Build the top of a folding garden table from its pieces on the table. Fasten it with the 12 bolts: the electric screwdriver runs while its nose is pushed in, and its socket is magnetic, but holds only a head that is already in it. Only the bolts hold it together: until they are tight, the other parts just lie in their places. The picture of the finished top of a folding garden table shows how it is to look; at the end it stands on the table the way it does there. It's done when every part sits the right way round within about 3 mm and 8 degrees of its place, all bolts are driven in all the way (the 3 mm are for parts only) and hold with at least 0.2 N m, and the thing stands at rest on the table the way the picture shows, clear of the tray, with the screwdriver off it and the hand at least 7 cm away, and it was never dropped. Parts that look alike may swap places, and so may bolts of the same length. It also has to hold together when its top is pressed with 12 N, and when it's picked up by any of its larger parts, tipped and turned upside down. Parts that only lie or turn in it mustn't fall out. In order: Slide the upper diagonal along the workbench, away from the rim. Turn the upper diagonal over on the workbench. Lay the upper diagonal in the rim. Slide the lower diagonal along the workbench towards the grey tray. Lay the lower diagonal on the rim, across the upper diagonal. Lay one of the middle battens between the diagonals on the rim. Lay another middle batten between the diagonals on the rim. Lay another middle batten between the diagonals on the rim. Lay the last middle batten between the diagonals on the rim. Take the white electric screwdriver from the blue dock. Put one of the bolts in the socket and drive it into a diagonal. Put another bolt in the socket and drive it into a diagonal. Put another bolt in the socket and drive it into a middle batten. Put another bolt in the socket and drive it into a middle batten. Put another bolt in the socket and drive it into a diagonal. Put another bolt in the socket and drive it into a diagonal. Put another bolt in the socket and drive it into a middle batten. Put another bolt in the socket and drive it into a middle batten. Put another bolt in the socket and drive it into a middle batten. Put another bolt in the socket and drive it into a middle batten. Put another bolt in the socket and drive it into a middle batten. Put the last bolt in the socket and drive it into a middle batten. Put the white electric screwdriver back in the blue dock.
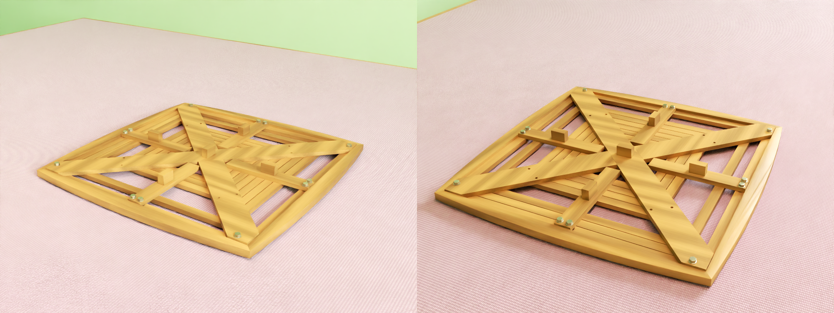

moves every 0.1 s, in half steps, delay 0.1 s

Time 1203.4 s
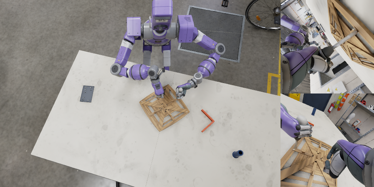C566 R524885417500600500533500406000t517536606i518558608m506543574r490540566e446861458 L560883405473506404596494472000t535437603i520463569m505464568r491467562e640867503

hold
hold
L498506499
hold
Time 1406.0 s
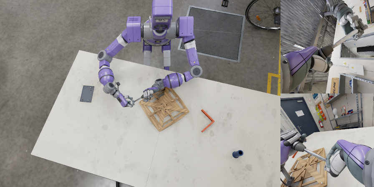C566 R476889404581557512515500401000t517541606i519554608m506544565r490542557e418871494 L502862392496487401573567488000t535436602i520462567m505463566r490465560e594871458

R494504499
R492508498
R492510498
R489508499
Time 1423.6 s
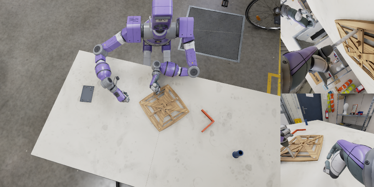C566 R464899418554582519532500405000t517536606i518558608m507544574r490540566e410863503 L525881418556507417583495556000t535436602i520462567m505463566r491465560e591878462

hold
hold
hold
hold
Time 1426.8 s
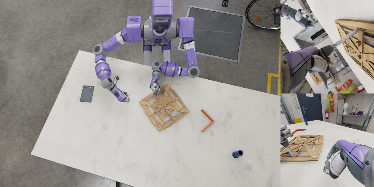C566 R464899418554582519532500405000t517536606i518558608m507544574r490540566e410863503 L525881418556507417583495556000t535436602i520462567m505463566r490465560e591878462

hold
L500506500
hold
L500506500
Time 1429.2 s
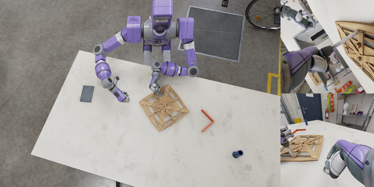C566 R464899418554582519532500405000t517536606i518558608m507544574r490540566e410864503 L525883418555508417583495555000t535436602i520462567m505463566r491465560e589892477

L505504503
hold
hold
hold
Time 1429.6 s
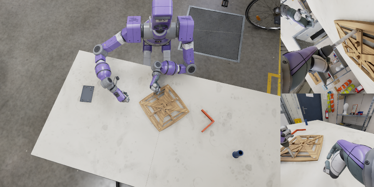C566 R464899418554582519532500405000t517536606i518558608m507544574r490540566e410863503 L525882418556507417583495556000t535436602i520462567m505463566r490465560e588895481

hold
L500506500r499492494
hold
hold
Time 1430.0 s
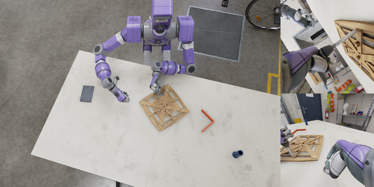C566 R464899418554582519532500405000t517536606i518558608m507544574r490540566e410863503 L525882418556507417583496556000t535436602i520462567m505463566r490465560e588895481

L500508500m500492495
hold
hold
hold
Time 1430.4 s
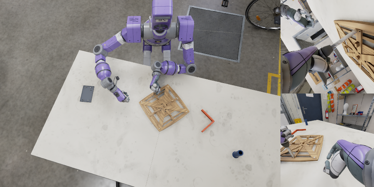C566 R464899418554582519532500405000t517536606i518558608m507544574r490540566e410863503 L525883418556507417583496556000t535436602i520462567m505462567r490465560e588895481

hold
L500508500
Lr500493493
Lm500492494
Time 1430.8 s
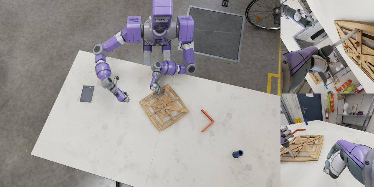C566 R464899418554582519532500405000t517536606i518558608m507544574r490540566e410863503 L525883418556507417583496556000t535436602i520462567m505462567r490465560e588895481

hold
hold
hold
L500508500
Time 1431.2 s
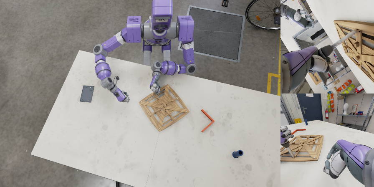C566 R464899418554582519532500405000t517536606i518558608m507544574r490540566e410863503 L525883418556507417583496556000t535436602i520462567m505463566r490465560e588895481

hold
hold
hold
hold
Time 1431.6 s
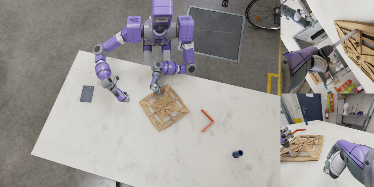C566 R464899418554582519532500405000t517536606i518558608m507544574r490540566e410863503 L525883418556507417583495556000t535436602i520462567m505463566r490465560e589895481

hold
hold
L499508502
hold
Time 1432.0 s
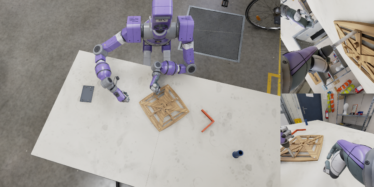C566 R464899418554582519532500405000t517536606i518558608m507544574r490540566e410863503 L525883418556508418583496556000t535436602i520462566m505463566r491465559e588895481

hold
hold
hold
hold
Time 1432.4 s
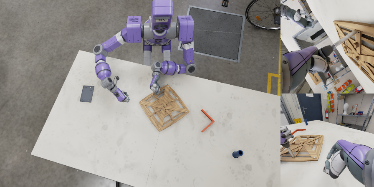C566 R464899418554582519532500405000t517536606i518558608m507544574r490540566e410863503 L525883418556508417583496556000t535436602i520462567m505463566r491465560e588895481

hold
hold
hold
hold
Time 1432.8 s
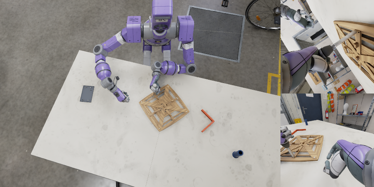C566 R464899418554582519532500405000t517536606i518558608m507544574r490540566e410863503 L525883418556508417583496556000t535436602i520462567m505463566r491465560e588895481

hold
hold
hold
hold
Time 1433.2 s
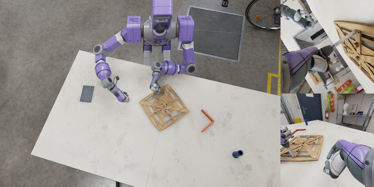C566 R464899418554582519532500405000t517536606i518558608m507544574r490540566e410863503 L525883418556508417583496556000t535436602i520462567m505463566r491465560e588895481

Le409588687
hold
hold
hold
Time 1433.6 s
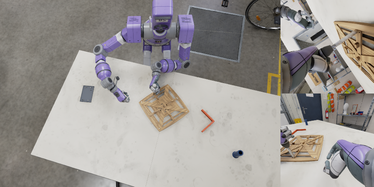C566 R464898418554582519532500405000t517536606i518558608m507544574r490540566e410864503 L525883418556508418583495556000t535436602i520462566m505463566r491465559e576906504

Lr499492495
L503508499
L502508501499500497500
hold
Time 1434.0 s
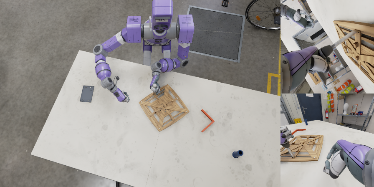C566 R464899418554582519532500405000t517536606i518558608m507544574r490540566e410863503 L525884418556508418583496556000t535436602i520462567m505462566r490465560e576906504

hold
hold
hold
R495500502 L500504500
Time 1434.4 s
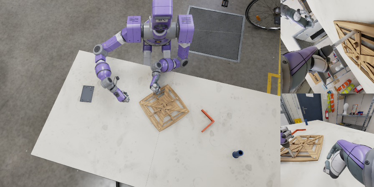C566 R464899418554582519532500405000t517536606i518558608m507544574r490540566e410863503 L525884418556508418583496556000t535436602i520462567m505462566r490465560e576906504

R480496506498502504500 L500500500
R458496513495506506500 L502498492505500498500
R431502525494510508500 L505504476519500498500
R409506532492512512500 L505512462531500499500
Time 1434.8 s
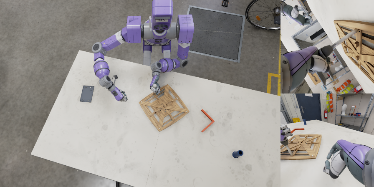C566 R455898421552585514529499404000t517536606i518558608m507544574r490540566e406859509 L526883416556512418583493556000t535436602i520462567m506462566r490465560e575906502

R400508534493514514500 L503518457538500500500e485482442
R400506534493512514500e469398547 L505522458538502500500e498474430
R413506529494510513500e476368522 L505520462533502500500e504474436
R424508526497510512500e489356495 L504520469530500501500e501476447
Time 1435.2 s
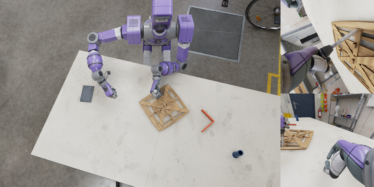C566 R435900427544590505520496402000t517536606i518558608m507544574r490540566e400837518 L526888408556533424583479552000t535436602i520461567m506462566r490465561e572901490

R421508527498512513500 L504514478523500502500i500492490r500493493e505480458
R408506531497514516500 L504506487513500502500
R402508538497514516500e502464528 L502496496504502500500e512488479
R402510538497514516500e499490535 L497488501e513486477
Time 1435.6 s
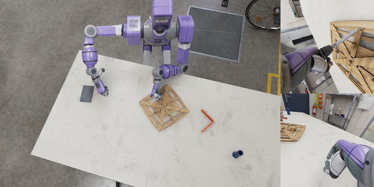C566 R417902433534594500512495401000t517536606i518558608m507544574r490540566e400819519 L527890405556542428583475550000t535436602i520461567m506462566r491465560e573898484

R401512537499514517500e500498533 L497476501e514482471
R402512538501512516500e500500529 L500470500e512478466
R398508538503512517500 L500468500
R398506538503514517500e499502520 L500474500502500501500e501486479
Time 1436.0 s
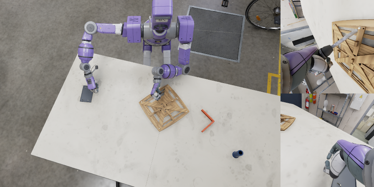C566 R395904441523597496503495400000t517536606i518558608m507544574r490540566e400819526 L526885405555541428583474549000t535436602i520461567m506462566r491465560e576894478

R399508536505514518500 L500484500
R399508536506514516500 L500492500i501492490
R408516536506512516500
R412524531504512515500
